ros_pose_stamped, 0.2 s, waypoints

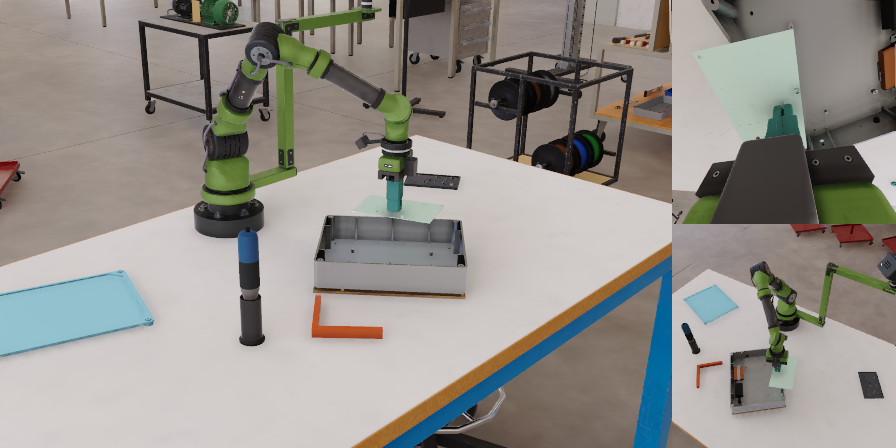R 373 179 108, 0 0 -100, 37 -93 0, 3. Camera 1523 -1155 803, -65 65 -39, 71 71 0
pose: {position: {x: 0.3733, y: 0.1794, z: 0.1076}, orientation: {x: -0.982, y: -0.187, z: 0.001, w: 0.000}}
gripper: {position: 0.0028}

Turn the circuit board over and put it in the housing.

pose: {position: {x: 0.4059, y: 0.1411, z: 0.1075}, orientation: {x: -0.970, y: -0.245, z: -0.001, w: -0.004}}
gripper: {position: 0.0033}
